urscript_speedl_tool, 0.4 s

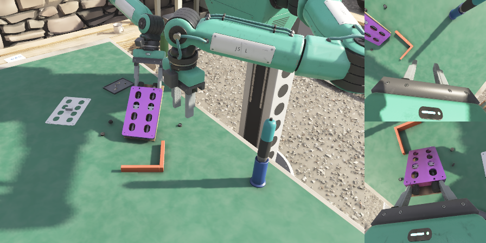R -123 630 1081, -7 89 -44, -99 0 15, 73. L 3 486 717, 0 100 1, 58 1 -82, 44. Base. Camera 1527, 0 59 80, 100 0 0

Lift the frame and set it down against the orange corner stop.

speedl(in_tool([-0.051, 0.004, 0.023, 0.00, 0.25, 0.00]), a=5) # right
rq_move(109) # right
speedl(in_tool([0.001, 0.000, -0.001, 0.00, 0.00, 0.00]), a=5) # left
rq_move(153) # left
set_base([0.000, 0.000, 0.000])
